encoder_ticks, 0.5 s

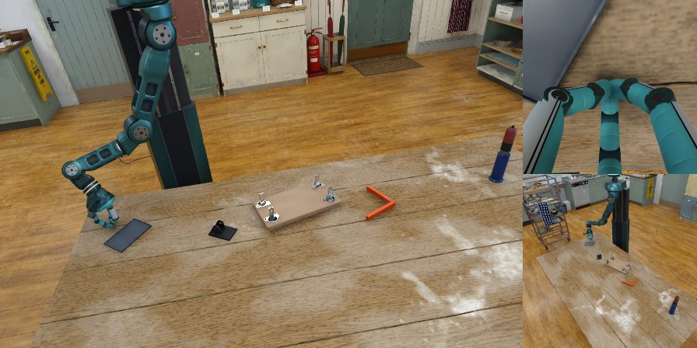R joints 90 22 59 33 -104 57, 135 -374 19, 0 0 -100, -83 -55 0, 0, tips 0 -5 151, 4 3 151, -5 3 151. Torso joints 755. Base. Camera 1337 -311 870, -74 37 -56, 51 85 -11
3077,2296,2721,2425,868,2699,0,0,-5,151,4,3,151,-5,3,151,755,0,0,2048

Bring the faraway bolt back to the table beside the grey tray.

3077,2296,2722,2425,868,2700,10,0,-13,152,11,7,152,-12,7,152,755,0,0,2048
